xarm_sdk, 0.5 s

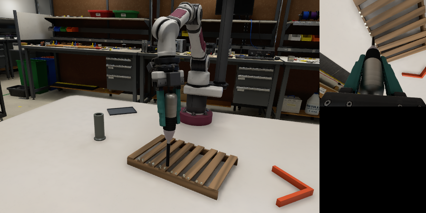R 533 -5 190, 13 13 -98, -70 72 0, 36. Camera 1126 136 428, -91 -27 -31, -29 96 3
arm.set_servo_cartesian([533.1, -5.1, 189.9, 179.9, 10.4, -135.9])
arm.set_gripper_position(380)

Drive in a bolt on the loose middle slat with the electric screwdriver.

arm.set_servo_cartesian([536.1, -11.9, 188.4, 179.9, 10.4, -135.9])
arm.set_gripper_position(274)
